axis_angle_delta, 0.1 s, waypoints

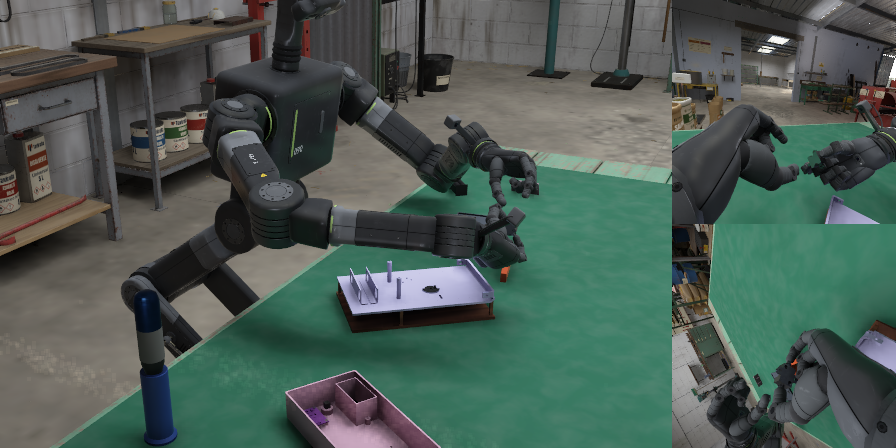R 624 -132 159, -18 97 17, 47 23 -85, 23, tips 16 21 106, 17 73 107, 6 44 64, -10 42 58, -22 41 52. L 610 -74 194, 33 -77 -54, -88 -4 -47, 20, tips 15 -23 125, 15 -71 125, 7 -43 74, -10 -40 66, -21 -39 59. Base. Camera 1040 -1515 719, -46 81 -37, 87 49 -1

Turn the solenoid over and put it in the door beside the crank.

right position: 0.2 3.1 0.1; rotation: 0.22 0.80 -0.55 2.0; gripper: 0.8; thumb: 0.1 0.3 -0.1; index: 0.0 -0.3 -0.1; middle: 0.0 0.0 0.0; ring: 0.1 -0.1 0.0; little: 0.1 -0.1 0.1
left position: -0.1 0.0 0.0; thumb: 0.0 0.0 0.0; index: 0.0 0.0 0.0; middle: 0.0 0.0 -0.1; ring: 0.0 0.0 0.0; little: 0.0 0.0 0.0
